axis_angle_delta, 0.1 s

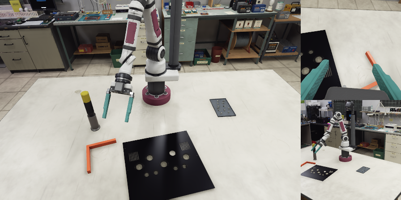R 362 -173 183, 72 -21 -66, -21 -97 7, 80. Camera 883 -28 675, -78 -1 -62, 2 100 -3

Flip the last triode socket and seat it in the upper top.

position: -2.0 -4.5 2.9; rotation: -0.22 -0.02 -0.98 9.2
